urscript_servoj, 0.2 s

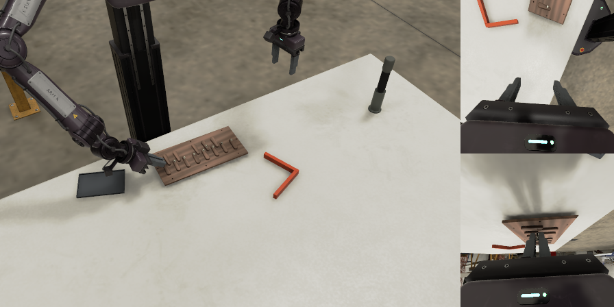R joints 51 48 -109 79 -12 24 31, 395 -134 47, 5 73 -68, -100 5 -2, 6. L joints 103 71 -122 115 -70 -5 52, 390 328 253, 0 0 -100, -98 -17 0, 68. Torso joints 883. Base. Camera 1350 -430 1148, -59 34 -74, 50 86 0
servoj([0.8847, 0.8356, -1.9089, 1.3732, -0.2077, 0.4203, 0.5476]) # right
rq_move(241) # right
servoj([1.7922, 1.2422, -2.1328, 2.0081, -1.2190, -0.0853, 0.9051]) # left
rq_move(97) # left
set_torso([0.883])
set_base([0.000, 0.000, 0.0000])

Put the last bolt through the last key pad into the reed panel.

servoj([0.8766, 0.8305, -1.9086, 1.3643, -0.2007, 0.4202, 0.5420]) # right
rq_move(255) # right
servoj([1.7924, 1.2430, -2.1328, 2.0092, -1.2192, -0.0859, 0.9053]) # left
set_base([0.000, 0.000, 0.0002])
